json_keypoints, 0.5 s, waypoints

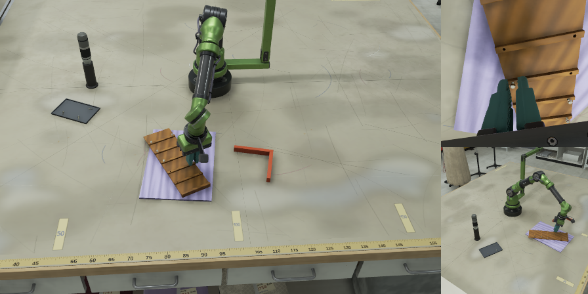R 461 -83 47, -20 -8 -98, 42 -91 -2, 11. Camera 1506 -97 1079, -73 7 -68, 8 100 2
{"arm": {"points": [485.8, -74.0, 164.4, 454.9, -69.1, 47.5, 467.9, -97.4, 47.0]}}

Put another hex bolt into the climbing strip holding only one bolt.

{"arm": {"points": [386.6, -195.0, 193.4, 377.6, -185.2, 73.1, 387.8, -214.5, 73.9]}}
